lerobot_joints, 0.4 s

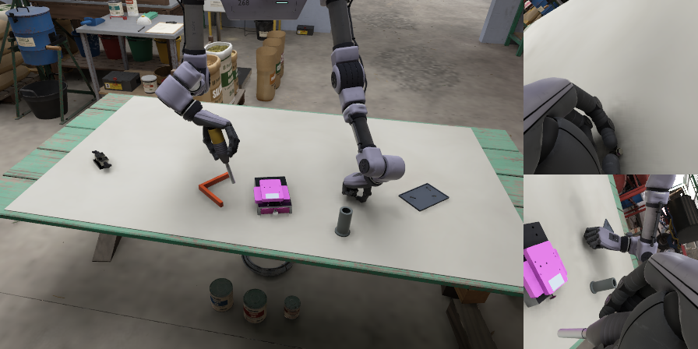R joints 1 2 117 49 -95 -97, 438 -139 237, 46 18 -87, -23 97 8, 24, tips 14 25 124, 22 64 125, 5 64 125, -12 59 122, -31 59 109. L joints 28 7 34 23 -95 -155, 373 308 -2, 0 0 -100, 83 56 0, 0, tips 16 -36 108, 22 -57 110, 5 -44 74, -11 -40 66, -27 -38 59. Torso joints 605. Base. Camera 1378 -104 827, -81 7 -58, 7 100 1
{"right_j1.pos": 1.2, "right_j2.pos": 2.2, "right_j3.pos": 117.4, "right_j4.pos": 49.3, "right_j5.pos": -95.5, "right_j6.pos": -96.5, "right_grip.pos": 25, "right_thumb_x.pos": 14.2, "right_thumb_y.pos": 25.0, "right_thumb_z.pos": 124.3, "right_index_x.pos": 22.0, "right_index_y.pos": 64.2, "right_index_z.pos": 124.8, "right_middle_x.pos": 5.0, "right_middle_y.pos": 63.9, "right_middle_z.pos": 125.4, "right_ring_x.pos": -11.8, "right_ring_y.pos": 58.8, "right_ring_z.pos": 121.7, "right_little_x.pos": -30.6, "right_little_y.pos": 59.2, "right_little_z.pos": 109.4, "left_j1.pos": 28.0, "left_j2.pos": 6.7, "left_j3.pos": 33.6, "left_j4.pos": 23.2, "left_j5.pos": -95.3, "left_j6.pos": -155.4, "left_grip.pos": 0, "left_thumb_x.pos": 15.8, "left_thumb_y.pos": -36.1, "left_thumb_z.pos": 108.3, "left_index_x.pos": 21.7, "left_index_y.pos": -56.6, "left_index_z.pos": 109.7, "left_middle_x.pos": 5.0, "left_middle_y.pos": -43.7, "left_middle_z.pos": 74.0, "left_ring_x.pos": -11.3, "left_ring_y.pos": -39.6, "left_ring_z.pos": 65.8, "left_little_x.pos": -27.1, "left_little_y.pos": -37.7, "left_little_z.pos": 59.5, "t1.pos": 605.4, "forward.pos": 0.0, "left.pos": 0.0, "turn_left.pos": 0.0}

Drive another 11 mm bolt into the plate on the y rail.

{"right_j1.pos": 1.3, "right_j2.pos": 2.2, "right_j3.pos": 117.6, "right_j4.pos": 49.3, "right_j5.pos": -95.6, "right_j6.pos": -96.4, "right_grip.pos": 10, "right_thumb_x.pos": 17.9, "right_thumb_y.pos": 64.0, "right_thumb_z.pos": 108.3, "right_index_x.pos": 21.0, "right_index_y.pos": 46.1, "right_index_z.pos": 118.8, "right_middle_x.pos": 4.0, "right_middle_y.pos": 48.9, "right_middle_z.pos": 119.2, "right_ring_x.pos": -11.9, "right_ring_y.pos": 58.7, "right_ring_z.pos": 121.8, "right_little_x.pos": -31.0, "right_little_y.pos": 59.1, "right_little_z.pos": 109.4, "left_j1.pos": 28.2, "left_j2.pos": 6.7, "left_j3.pos": 32.9, "left_j4.pos": 23.2, "left_j5.pos": -94.9, "left_j6.pos": -155.6, "left_grip.pos": 0, "left_thumb_x.pos": 15.8, "left_thumb_y.pos": -41.6, "left_thumb_z.pos": 108.1, "left_index_x.pos": 21.5, "left_index_y.pos": -50.2, "left_index_z.pos": 109.5, "left_middle_x.pos": 5.0, "left_middle_y.pos": -43.7, "left_middle_z.pos": 74.1, "left_ring_x.pos": -11.6, "left_ring_y.pos": -39.5, "left_ring_z.pos": 65.9, "left_little_x.pos": -27.3, "left_little_y.pos": -37.6, "left_little_z.pos": 59.6, "t1.pos": 605.4, "forward.pos": -0.1, "left.pos": 0.0, "turn_left.pos": 0.0}
